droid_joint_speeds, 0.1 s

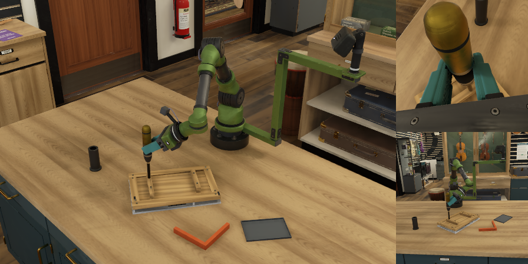R joints -13 28 18 100 -95 88 -82, 471 35 188, 40 -73 -56, -87 -49 2, 31. Camera 1329 1145 1051, -61 -61 -50, -71 70 0

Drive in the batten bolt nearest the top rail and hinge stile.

[0.00, 0.00, 0.00, 0.00, 0.00, 0.00, 0.00, 0.77]
